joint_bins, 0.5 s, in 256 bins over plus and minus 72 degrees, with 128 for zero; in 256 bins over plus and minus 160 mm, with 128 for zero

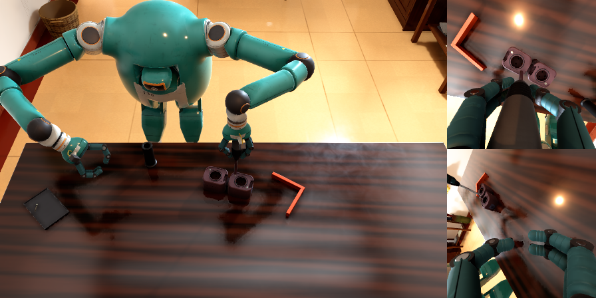R joints 70 74 -47 105 -65 58 -88, 499 -147 911, 6 70 -72, 58 -61 -54, 20, tips 0 -19 130, 12 18 131, -12 18 130. L joints 86 81 -51 111 -84 97 -29, 462 295 950, 0 2 -100, 18 -98 -1, 24, tips 0 20 145, 12 -20 147, -12 -22 147. Torso joints 424. Base. Camera 1255 255 1935, -64 0 -77, -1 100 1

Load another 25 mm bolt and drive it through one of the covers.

128 128 128 128 128 128 128 39 128 128 128 128 128 128 128 128 128 126 128 127 128 126 126 128 48 128 143 134 128 117 131 128 114 133 128 128 128 128
